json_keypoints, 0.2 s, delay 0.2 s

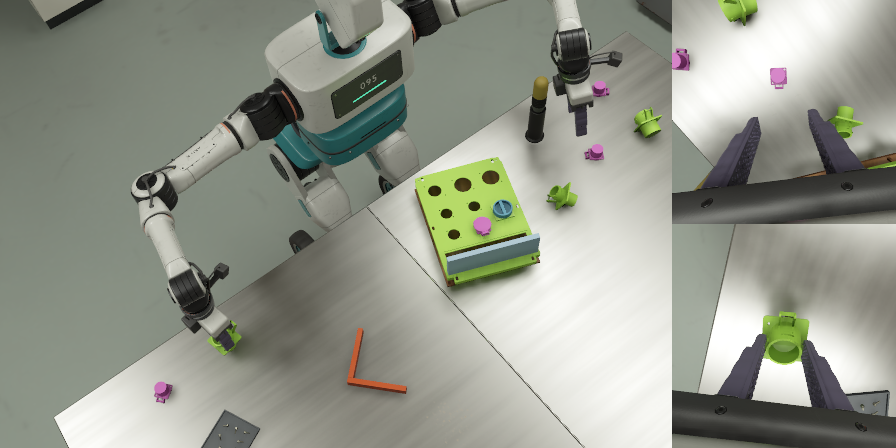R 360 -612 72, -2 0 -100, 99 17 -1, 45. L 489 344 171, 8 14 -99, 86 -51 0, 61. Base. Camera 1211 -631 1663, -49 21 -85, 58 80 -14
{"right": {"points": [361.7, -612.2, 191.5, 327.8, -617.1, 72.0, 392.0, -606.2, 71.1]}, "left": {"points": [479.0, 327.8, 289.3, 523.6, 323.4, 170.9, 454.4, 364.9, 170.8]}, "base": [0.0, 0.0, 0.000]}

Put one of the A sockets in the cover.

{"right": {"points": [369.0, -537.7, 215.7, 337.4, -534.3, 96.9, 390.9, -537.7, 94.7]}, "left": {"points": [478.8, 328.0, 289.3, 523.4, 323.6, 170.9, 454.3, 365.1, 170.7]}, "base": [-0.1, 0.0, 0.000]}
